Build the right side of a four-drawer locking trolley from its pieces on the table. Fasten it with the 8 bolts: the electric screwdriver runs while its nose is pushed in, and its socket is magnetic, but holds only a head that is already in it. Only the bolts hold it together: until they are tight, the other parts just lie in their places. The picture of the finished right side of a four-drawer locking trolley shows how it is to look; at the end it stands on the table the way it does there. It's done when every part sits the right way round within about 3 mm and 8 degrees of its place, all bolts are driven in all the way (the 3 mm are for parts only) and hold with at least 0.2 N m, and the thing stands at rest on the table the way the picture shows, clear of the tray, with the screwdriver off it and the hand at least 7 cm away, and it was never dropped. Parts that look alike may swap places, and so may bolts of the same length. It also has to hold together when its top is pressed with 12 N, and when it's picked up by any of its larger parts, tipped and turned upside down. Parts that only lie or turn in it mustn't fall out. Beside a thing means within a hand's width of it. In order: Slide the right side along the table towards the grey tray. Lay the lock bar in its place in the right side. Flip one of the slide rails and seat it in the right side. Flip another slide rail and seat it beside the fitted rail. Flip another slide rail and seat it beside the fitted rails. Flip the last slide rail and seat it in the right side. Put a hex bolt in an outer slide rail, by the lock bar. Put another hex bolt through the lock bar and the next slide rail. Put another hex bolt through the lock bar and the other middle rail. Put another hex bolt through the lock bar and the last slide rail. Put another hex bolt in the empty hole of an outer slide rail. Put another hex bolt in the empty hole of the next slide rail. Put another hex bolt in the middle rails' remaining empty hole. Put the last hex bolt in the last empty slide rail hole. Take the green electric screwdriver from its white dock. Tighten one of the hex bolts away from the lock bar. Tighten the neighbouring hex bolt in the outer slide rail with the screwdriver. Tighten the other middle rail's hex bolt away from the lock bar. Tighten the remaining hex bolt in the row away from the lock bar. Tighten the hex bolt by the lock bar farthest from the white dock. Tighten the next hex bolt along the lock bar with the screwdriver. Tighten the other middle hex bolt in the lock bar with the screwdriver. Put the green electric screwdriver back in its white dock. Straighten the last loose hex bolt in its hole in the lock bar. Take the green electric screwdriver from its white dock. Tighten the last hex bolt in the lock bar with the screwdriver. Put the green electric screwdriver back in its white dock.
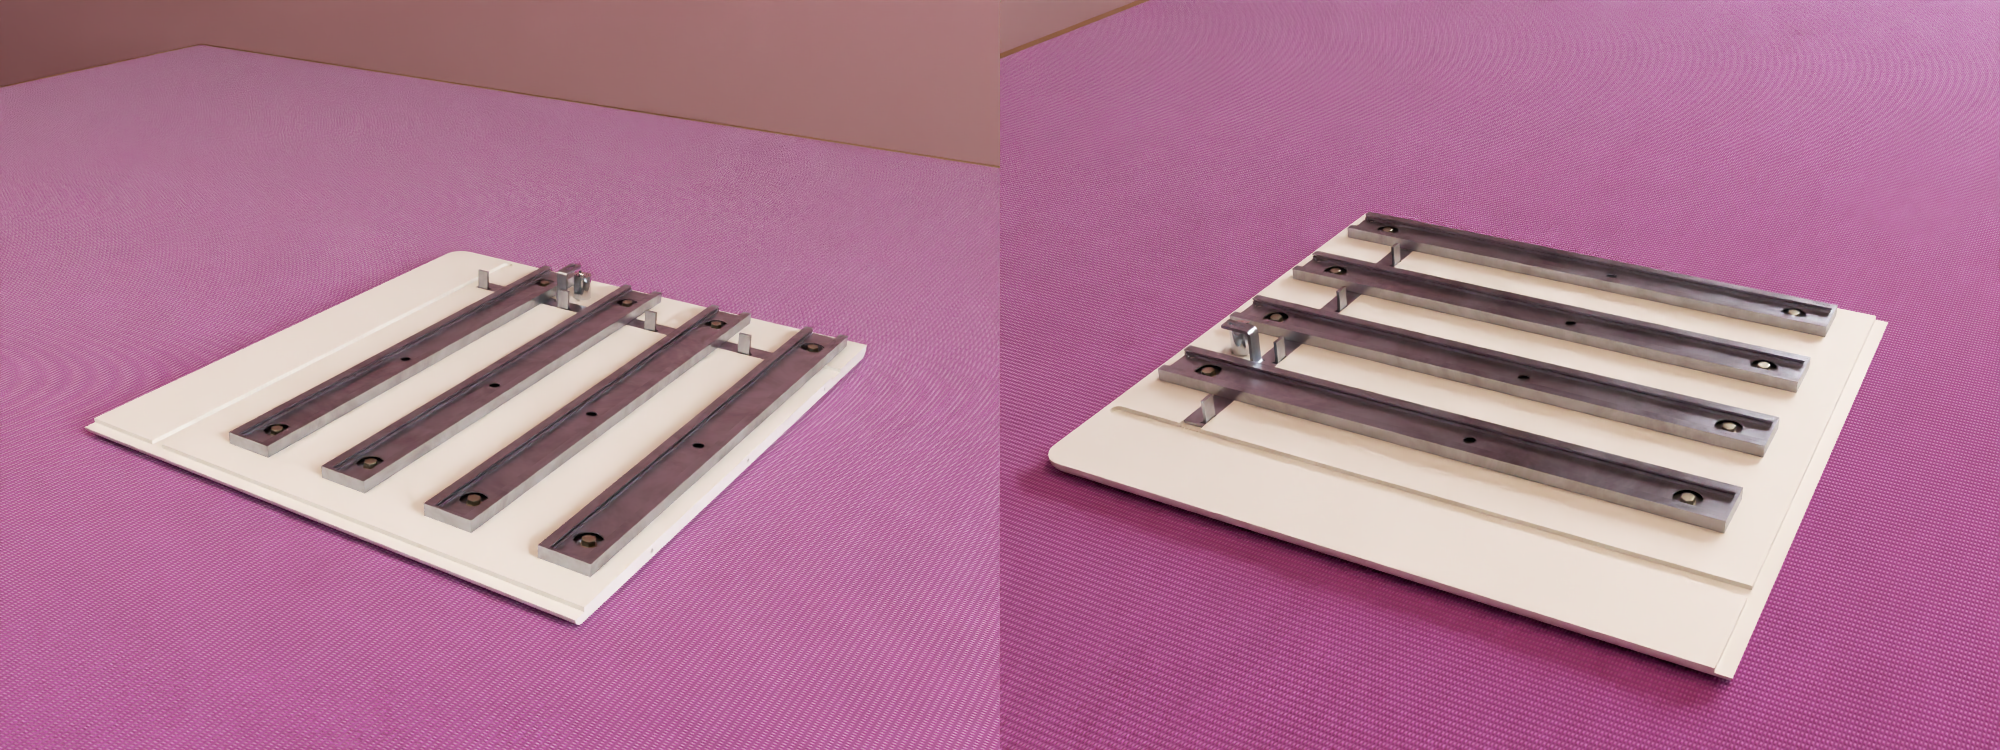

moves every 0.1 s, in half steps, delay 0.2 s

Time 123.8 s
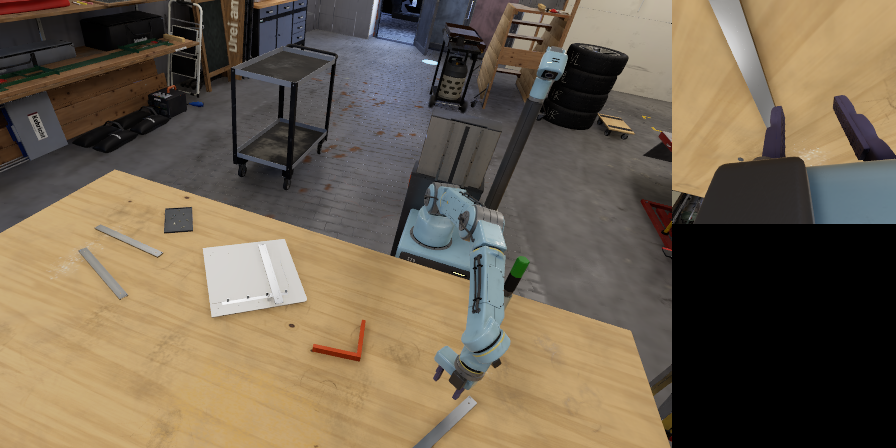C536 R602728391493600495438500579049e619654471

B500530500
B500518500
B500507500
hold
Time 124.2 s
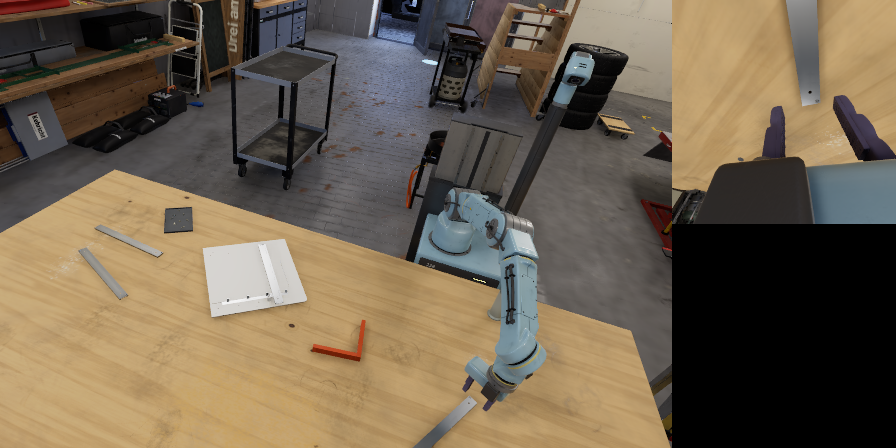C536 R614728386493600495438500579049e631654466

hold
hold
hold
hold
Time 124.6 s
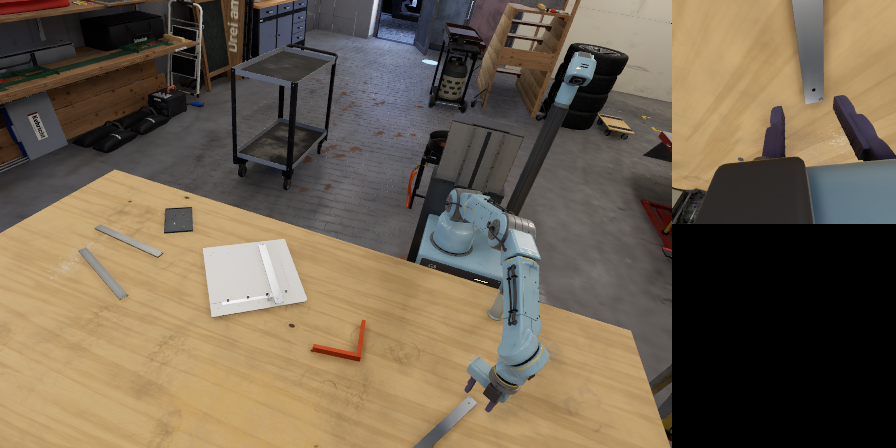C536 R615728386493600495438500579049e632654466

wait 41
R501504504501500498487
R501512513503500497500
R500522523506498493500
R498530529507498491500
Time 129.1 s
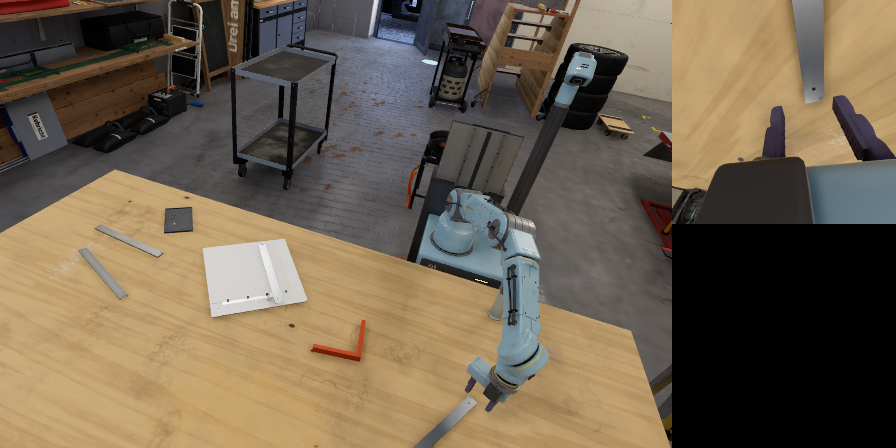C536 R615729387494600496438500579035e632654466

R499532527507500491500
R499524518
R497520510502500499500
R499516504
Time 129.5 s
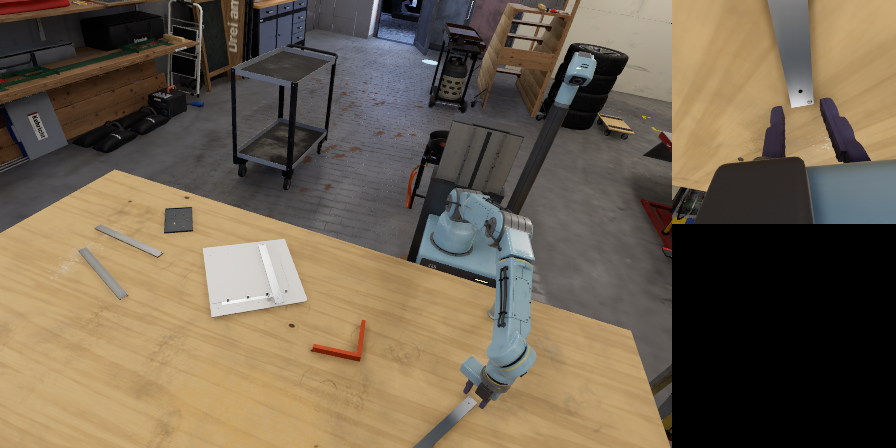C536 R615736392500600500438500578036e630653467

R500516500
hold
hold
hold
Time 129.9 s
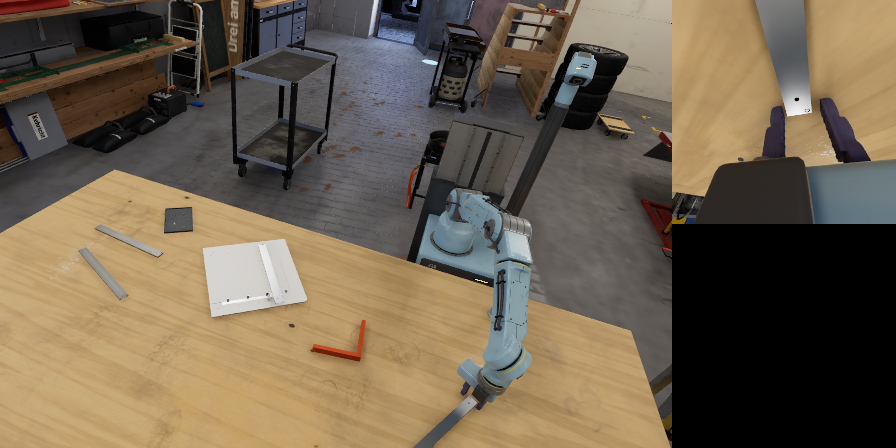C536 R614738393500600500438500578036e630654466

hold
hold
hold
R500502500
hold
R500502500500500500481
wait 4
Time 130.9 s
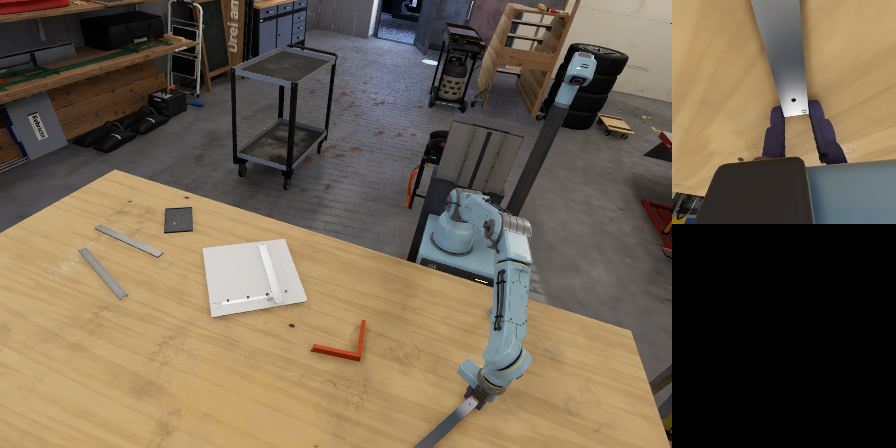C536 R614738393500600500438500578024e630654466

hold
R500502500500500500490
hold
hold
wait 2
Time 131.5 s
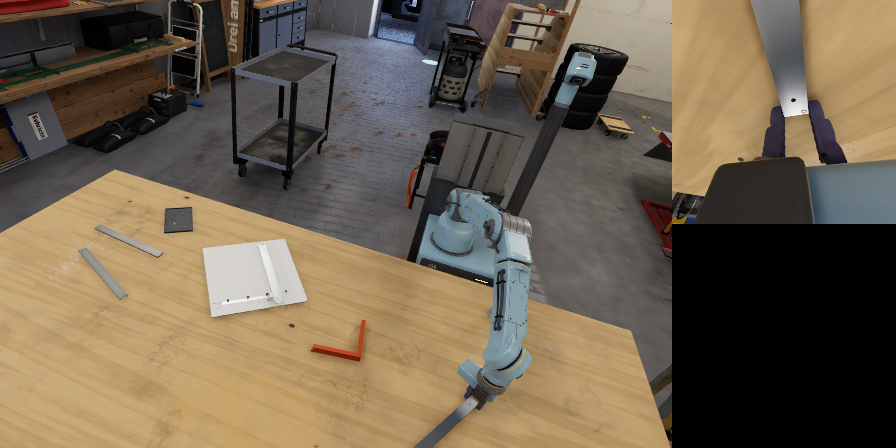C536 R614738393500600500438500578024e630654466

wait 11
R500500500
R500486500
R500466500
R500440500
R501424502
R501412504
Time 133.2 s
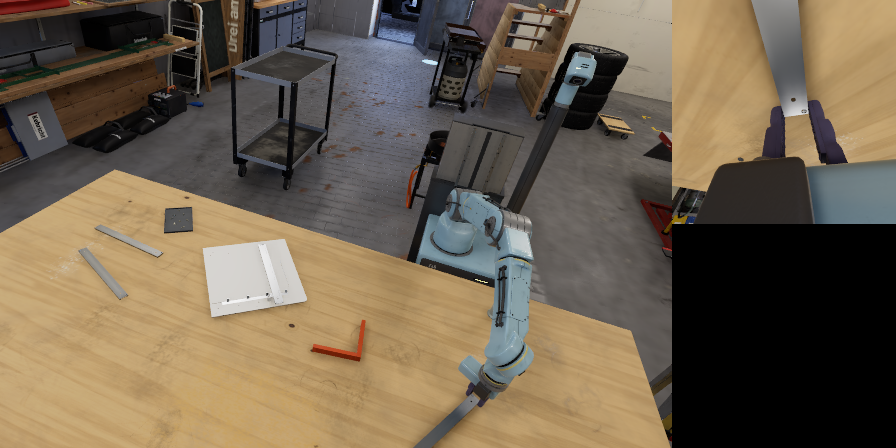C536 R614731393500600500438500578024e630651468

R501410504
R501410502
R502414501
R506412502
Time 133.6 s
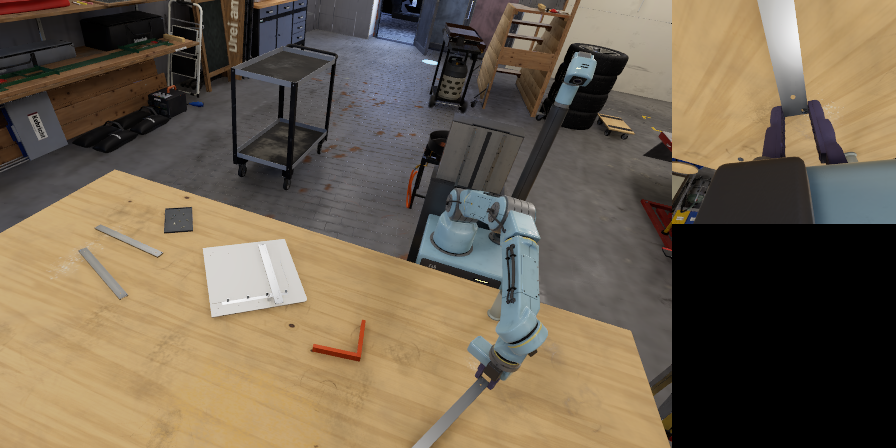C536 R615714394500600500438500578024e630644471

R509414505
R509412505
R509414507
R510414509
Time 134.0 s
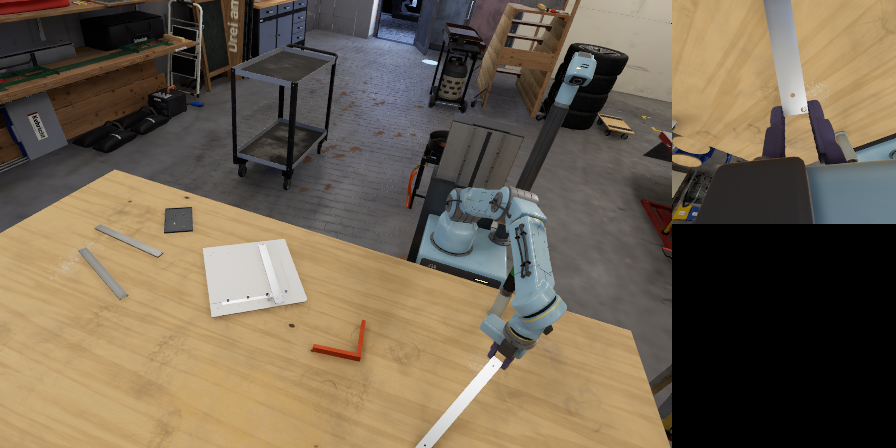C536 R616695395500600500438500578024e631638474

R514416510
R517416513
R517414519
R496430530503514497500
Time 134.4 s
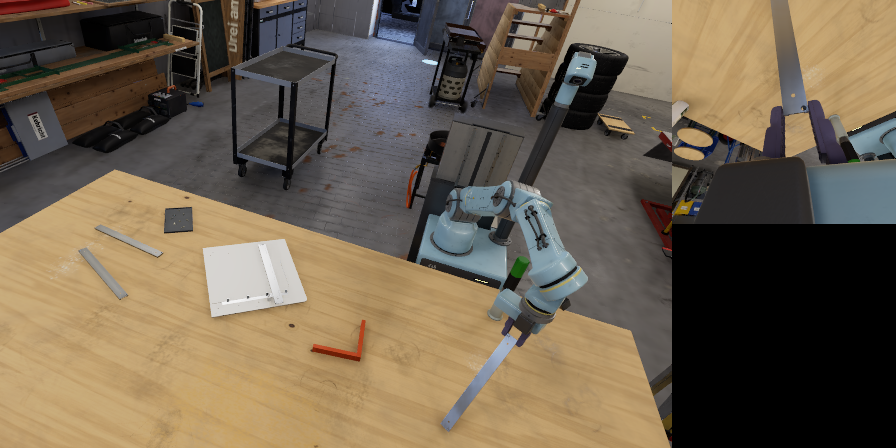C536 R619673397500600500438500578024e633634477

R468446539505532491500
R440472550506548487500
R424492556509558484500
R414500555507562483500
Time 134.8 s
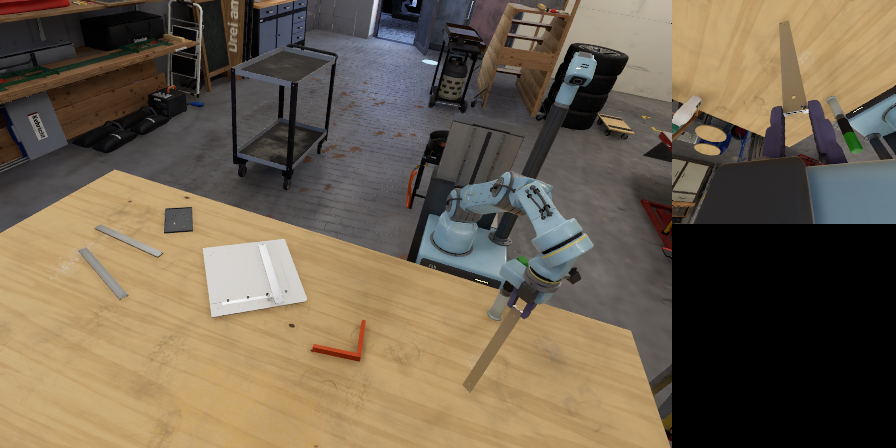C536 R614662405506600502456501590024e629628482

R413500553505564483500
R414498555501564482500
R412498554499564481500
R412496556497564482500
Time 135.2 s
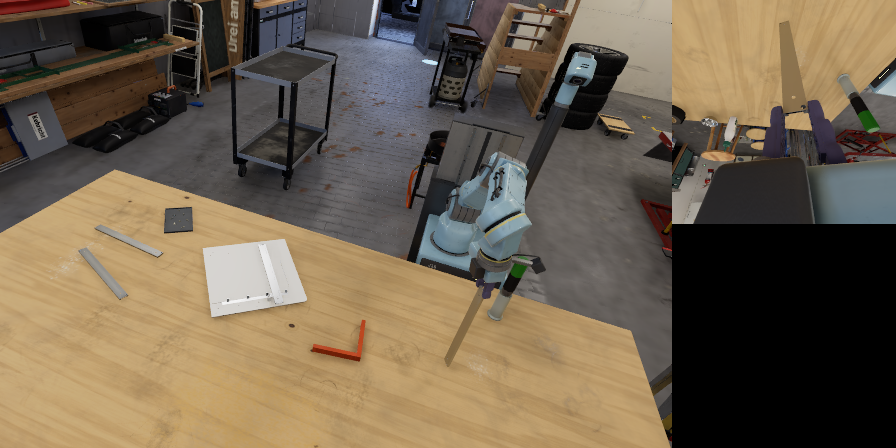C536 R598662416519598501497500600024e622623488

R412498554497562482500
R413498553494562484500
R412498548492560485500
R411496550489562487500
